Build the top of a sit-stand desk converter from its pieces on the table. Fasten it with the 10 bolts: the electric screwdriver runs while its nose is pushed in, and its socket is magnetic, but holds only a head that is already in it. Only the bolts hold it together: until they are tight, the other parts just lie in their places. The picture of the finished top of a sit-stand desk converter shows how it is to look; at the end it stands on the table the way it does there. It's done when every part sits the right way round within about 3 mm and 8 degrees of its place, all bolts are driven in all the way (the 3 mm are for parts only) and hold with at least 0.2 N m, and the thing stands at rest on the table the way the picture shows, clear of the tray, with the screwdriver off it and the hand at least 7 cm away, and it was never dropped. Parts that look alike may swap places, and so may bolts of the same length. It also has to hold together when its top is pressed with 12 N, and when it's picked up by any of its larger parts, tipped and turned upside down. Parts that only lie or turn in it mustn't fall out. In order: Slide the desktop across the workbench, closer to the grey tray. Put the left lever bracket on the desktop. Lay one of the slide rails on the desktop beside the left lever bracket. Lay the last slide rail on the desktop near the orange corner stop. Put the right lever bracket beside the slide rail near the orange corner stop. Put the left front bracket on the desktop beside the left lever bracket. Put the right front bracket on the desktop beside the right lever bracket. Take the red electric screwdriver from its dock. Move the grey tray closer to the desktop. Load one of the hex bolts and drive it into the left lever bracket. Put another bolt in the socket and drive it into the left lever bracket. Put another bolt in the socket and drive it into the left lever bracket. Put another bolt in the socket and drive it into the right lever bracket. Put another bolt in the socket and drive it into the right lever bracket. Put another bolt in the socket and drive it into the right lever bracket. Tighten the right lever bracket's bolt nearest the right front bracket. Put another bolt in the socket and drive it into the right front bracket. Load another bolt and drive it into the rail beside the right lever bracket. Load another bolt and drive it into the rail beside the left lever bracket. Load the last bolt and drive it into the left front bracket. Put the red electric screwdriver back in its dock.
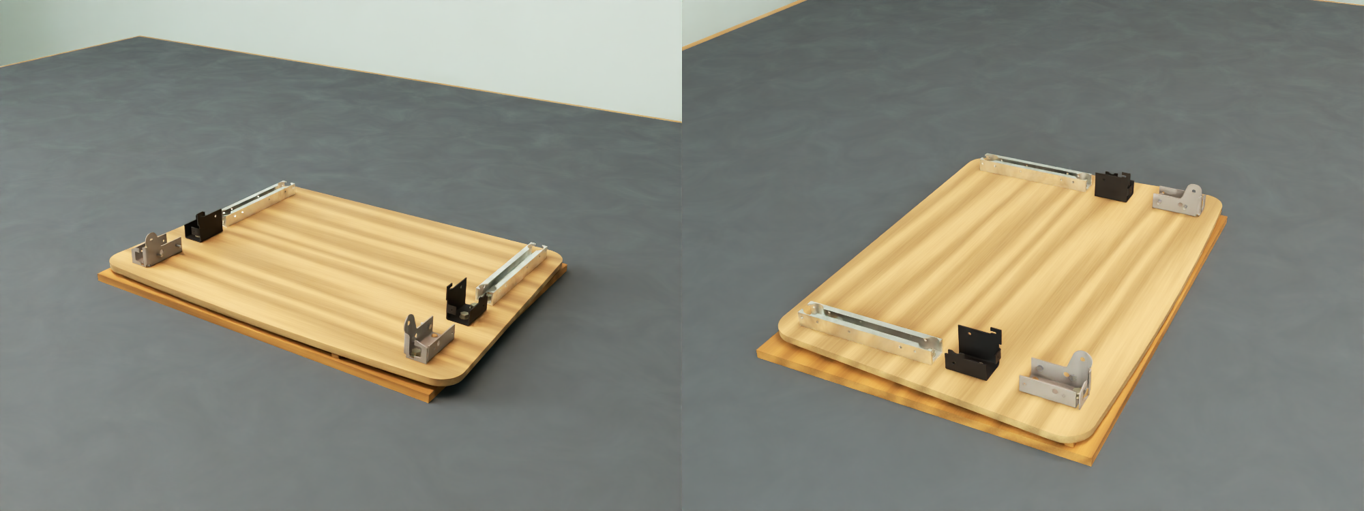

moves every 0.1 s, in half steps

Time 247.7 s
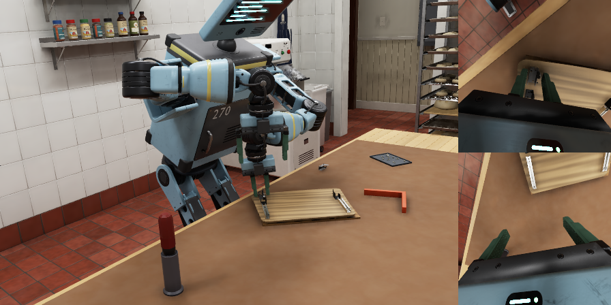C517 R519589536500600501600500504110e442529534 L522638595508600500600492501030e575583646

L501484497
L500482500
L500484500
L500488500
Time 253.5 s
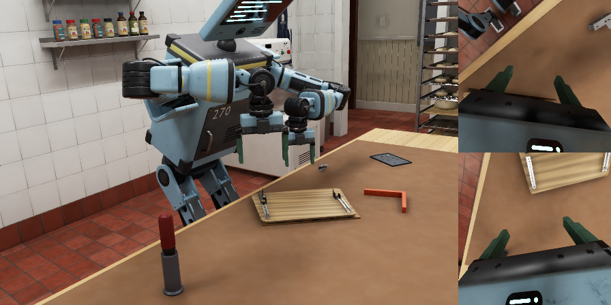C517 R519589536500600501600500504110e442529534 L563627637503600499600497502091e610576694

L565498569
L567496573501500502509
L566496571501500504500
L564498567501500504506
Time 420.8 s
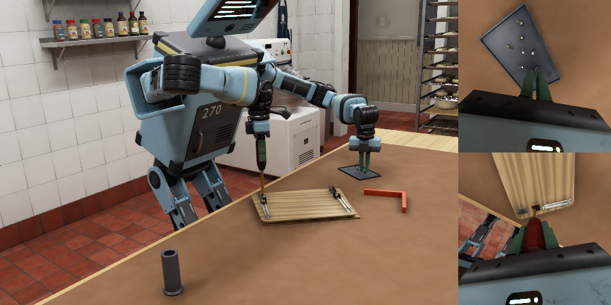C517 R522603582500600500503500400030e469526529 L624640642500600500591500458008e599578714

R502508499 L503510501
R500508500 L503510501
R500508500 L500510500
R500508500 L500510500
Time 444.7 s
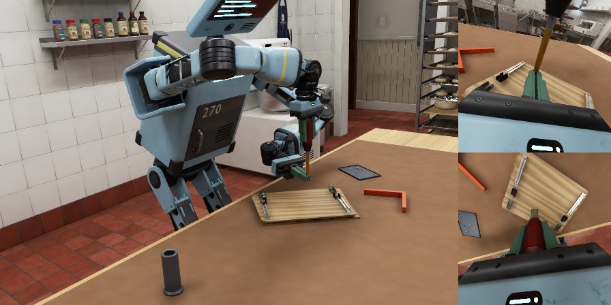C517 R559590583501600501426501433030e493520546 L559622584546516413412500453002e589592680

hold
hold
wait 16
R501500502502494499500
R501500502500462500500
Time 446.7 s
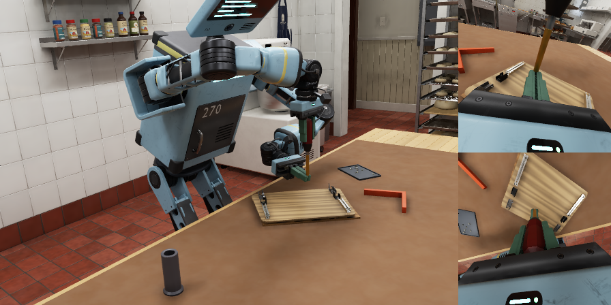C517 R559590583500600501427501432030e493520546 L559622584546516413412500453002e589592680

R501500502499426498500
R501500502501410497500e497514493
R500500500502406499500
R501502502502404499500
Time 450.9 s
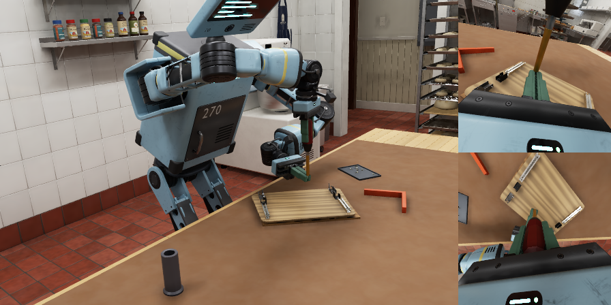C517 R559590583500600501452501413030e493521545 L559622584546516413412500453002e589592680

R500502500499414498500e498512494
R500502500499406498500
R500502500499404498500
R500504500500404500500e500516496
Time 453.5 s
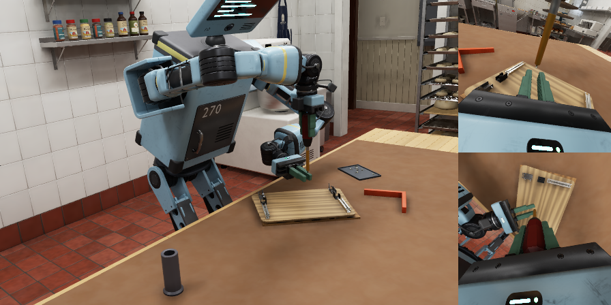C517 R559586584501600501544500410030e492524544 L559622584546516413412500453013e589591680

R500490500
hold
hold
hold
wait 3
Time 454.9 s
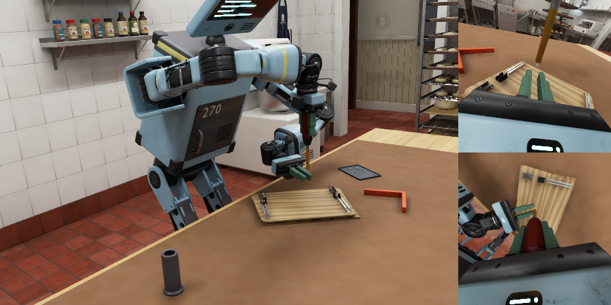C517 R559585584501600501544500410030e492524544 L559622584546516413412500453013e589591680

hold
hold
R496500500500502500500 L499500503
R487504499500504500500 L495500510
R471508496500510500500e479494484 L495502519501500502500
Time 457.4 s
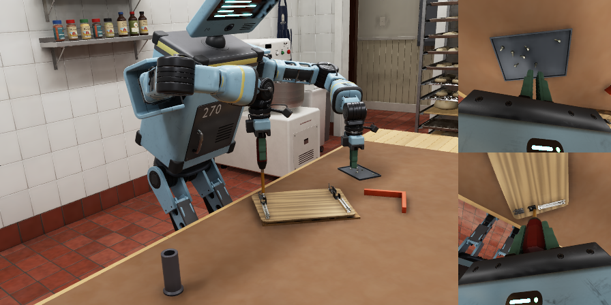C517 R522601578500600501503501400030e465527528 L615637647500600499499499400008e604557719

hold
hold
L500500500
hold
hold
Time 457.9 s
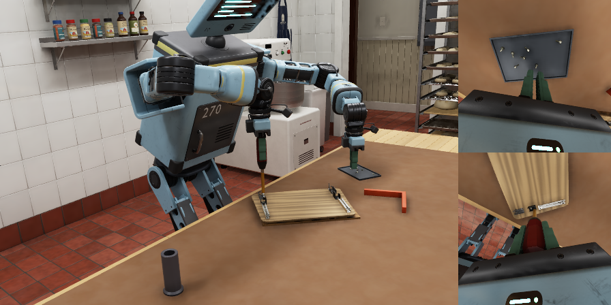C517 R522601578500600501503501400030e465527528 L615638647500600500499500400008e604557718

hold
hold
hold
hold
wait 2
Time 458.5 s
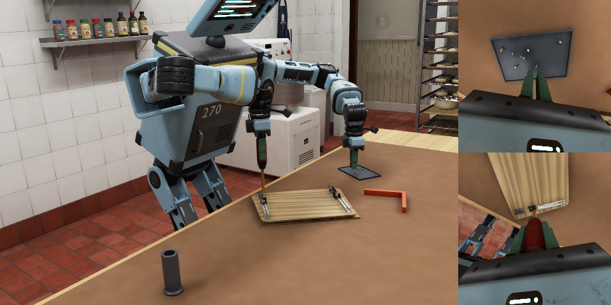C517 R522601578500600501503501400030e465527528 L615638647500600500499500400008e604557718

hold
hold
hold
hold
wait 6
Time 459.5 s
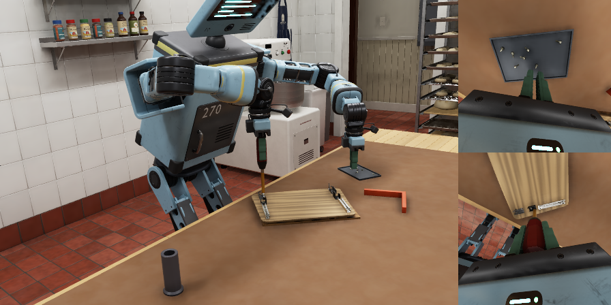C517 R522601578500600501503501400030e465527528 L615638647500600500499500400008e604557719

hold
hold
hold
hold
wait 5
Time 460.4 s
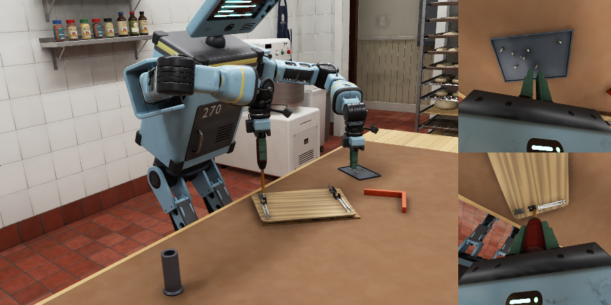C517 R522601578500600501503501400030e465527528 L615638647500600500499500400008e604557718

hold
hold
hold
hold
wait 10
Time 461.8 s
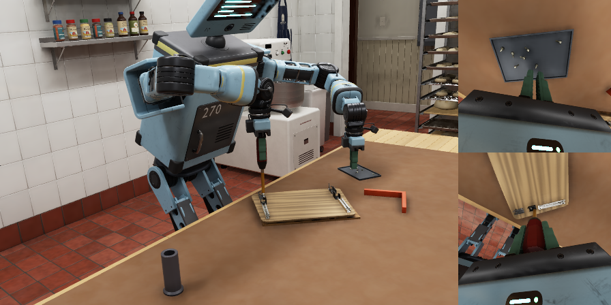C517 R522601578500600501503501400030e465527528 L615638647500600500499500400008e604557718

hold
hold
hold
hold
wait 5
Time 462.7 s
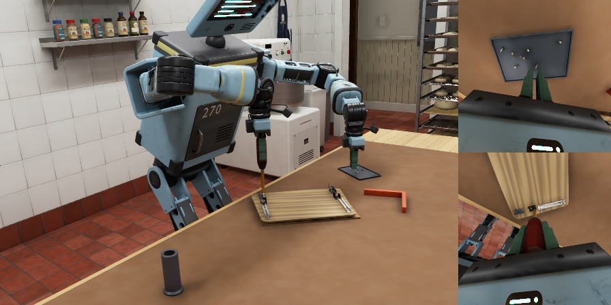C517 R522601578500600501503501400030e465527528 L615638647500600500499500400008e604557718

hold
hold
hold
hold
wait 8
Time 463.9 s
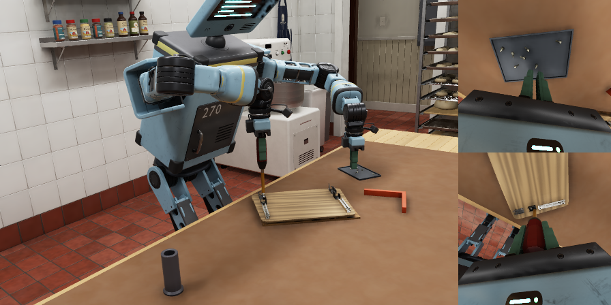C517 R522601578500600501503501400030e465527528 L615638647500600500499500400008e604557718

hold
hold
hold
hold
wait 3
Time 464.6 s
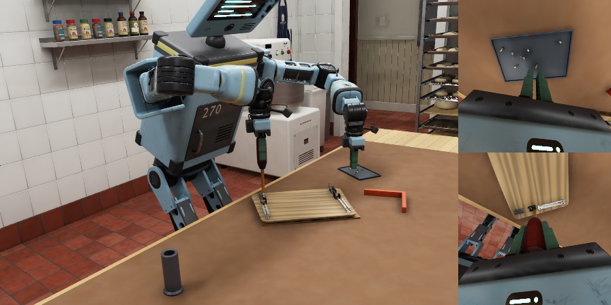C517 R522601578500600501503501400030e465527528 L615638647500600500499500400008e604557718

hold
hold
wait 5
R500502500 L500502500
R499506498 L502506499500498500500
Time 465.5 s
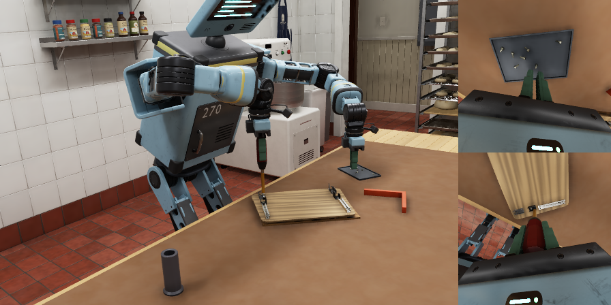C517 R522601578500600501503501400030e465527528 L615638647500600500499500400008e604557718

R499508498 L502510499
R500510500 L500510500500498500500
R502510499 L500510500
R502510499 L502510499
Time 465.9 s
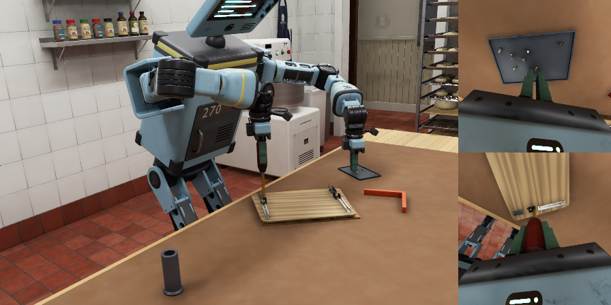C517 R522603578500600501503501400030e466529528 L616640647500600500501500400008e604558718

R500508500 L502510499
R500508500 L501510502
R500508500 L499510503
R500508500 L501510502
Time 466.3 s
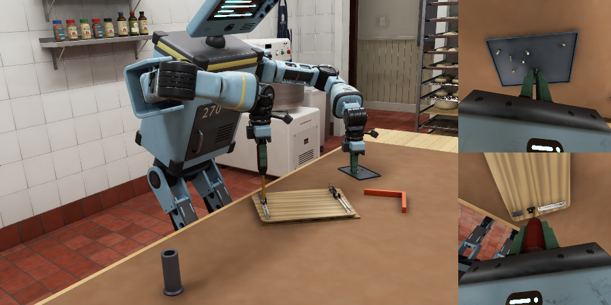C517 R522606578500600501503501400030e466530528 L616643647500600500501500400008e604559717

R500508500 L500506500
R500508500
R500508500e503498501
R500510500
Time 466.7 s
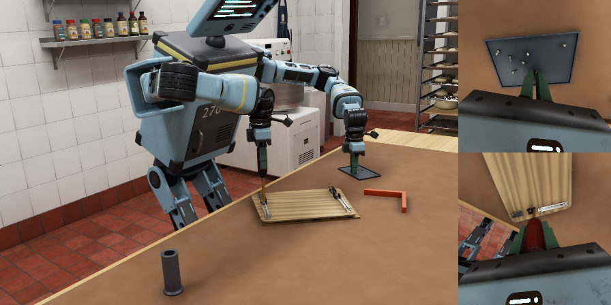C517 R522608578500600501503501400030e467531528 L616643647500600500501500400008e604559717

R500510500
R498510501
R500498500
hold
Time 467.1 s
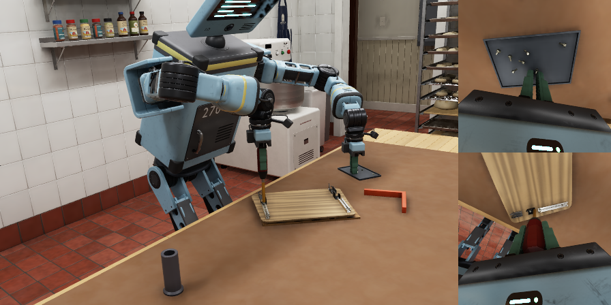C517 R522609578500600501503501400030e467531528 L616643647500600500501500400008e604559717

hold
hold
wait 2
L500500500500500500503
L500500500500500500503
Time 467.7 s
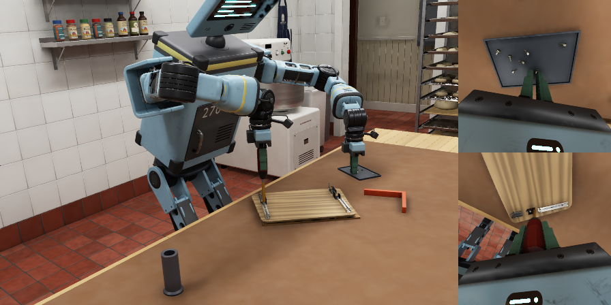C517 R522609578500600501503501400030e467531528 L616643647500600500501500400008e604559717

L500500500500500500496
hold
hold
hold
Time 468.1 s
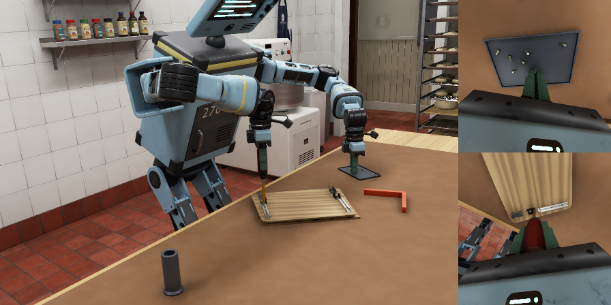C517 R522609578500600501503501400030e467531528 L616643647500600500501500400003e604559717

hold
hold
L502502499
L504502500
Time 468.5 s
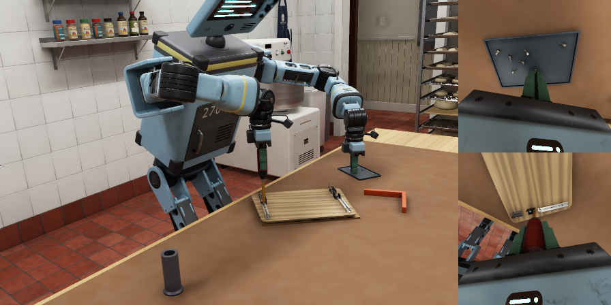C517 R522609578500600501503501400030e467531528 L616643647500600500501500400004e604559717

L509502501
hold
L504504500500500500495
hold
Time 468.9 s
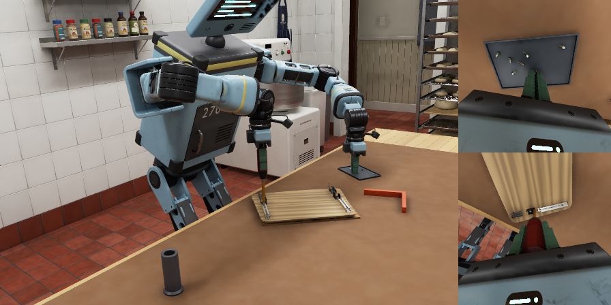C517 R522609578500600501503501400030e467531528 L617643647500600500501500400004e604559717

hold
hold
hold
hold
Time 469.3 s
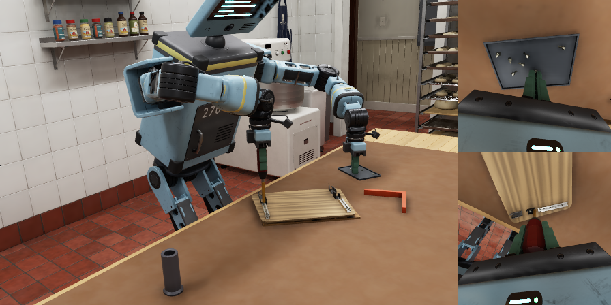C517 R522609578500600501503501400030e467531528 L617643647500600500501500400002e604559717

hold
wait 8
R498500501
hold
R501500502
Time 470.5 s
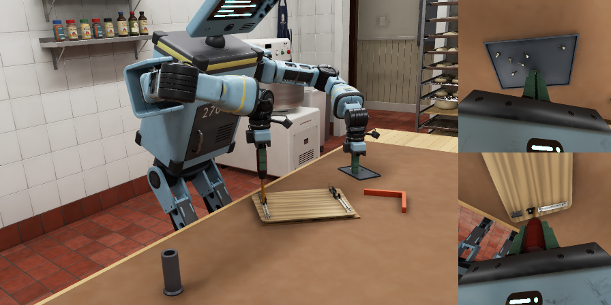C517 R522609578500600501503501400030e467531528 L617643647500600500501500400002e604559717

hold
hold
R502500499
R504500499
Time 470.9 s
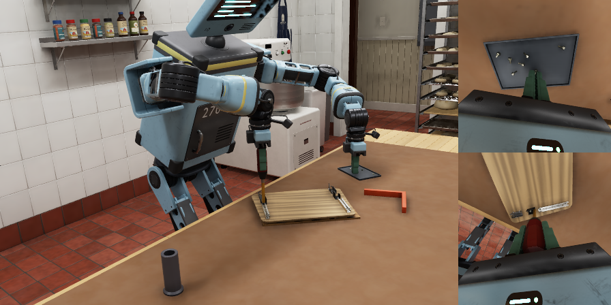C517 R522609578500600501503501400030e467531528 L617643647500600500501500400002e604559717

R501500497
R499498498
hold
R498498501
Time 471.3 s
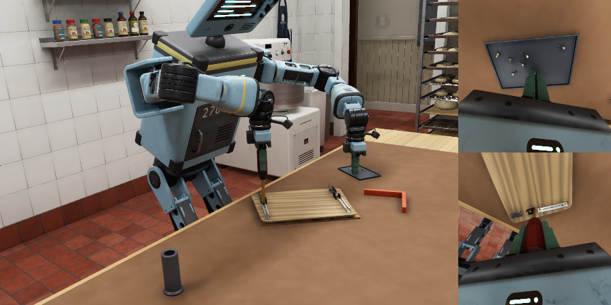C517 R522609578500600501503501400030e467532528 L617643647500600500501500400002e604559717

R497498503
R499498503
R503498501
hold
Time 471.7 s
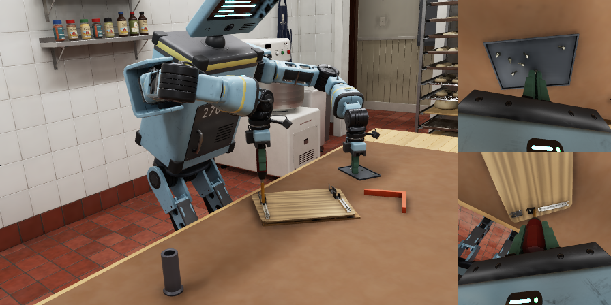C517 R522609578500600501503501400030e467531528 L617643647500600500501500400002e604559717

R502500499
R502502499
R502502499
R502502499
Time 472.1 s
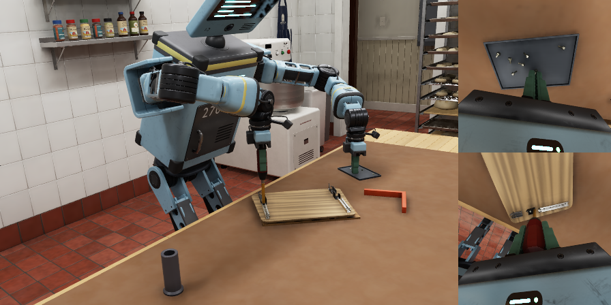C517 R522610578500600501503501400030e467532528 L617643647500600500501500400002e604559717

R500502500
hold
R500502500
hold
hold
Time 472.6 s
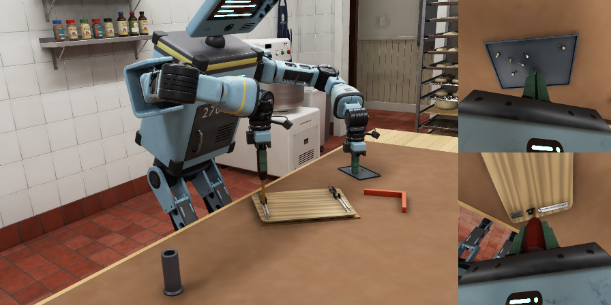C517 R522610578501600501503501400030e467532528 L617643647500600500501500400002e604559717

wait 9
R500500500
R502498499
hold
R500498500
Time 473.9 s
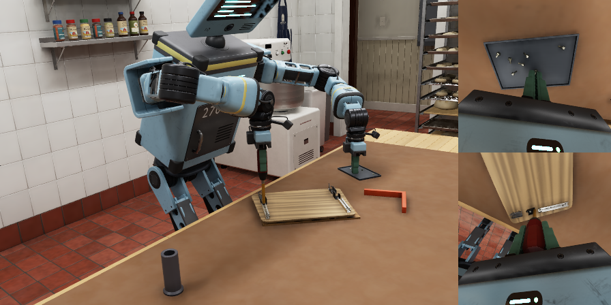C517 R522610578500600501503501400030e467532528 L617643647500600500501500400002e604559717

hold
R500500500
hold
hold
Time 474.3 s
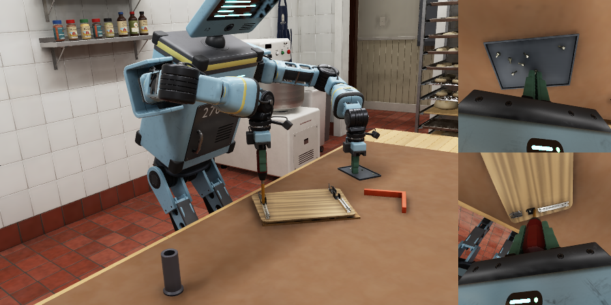C517 R522610578500600501503501400030e467532528 L617643647500600500501500400002e604559717

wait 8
R502500499 L500502500
L500496500
R500502500 L499482498499500498500
R500504500 L497468493499502498500
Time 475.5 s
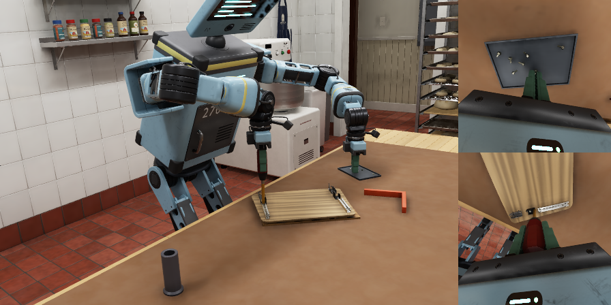C517 R522610578500600501503501400030e467532528 L617641647500600500500500400002e604559718

R500506500 L486466482496508495500
R500508500 L475468469493514492500
R500508500 L462476450491520487500
R500508500 L447484435489526483500
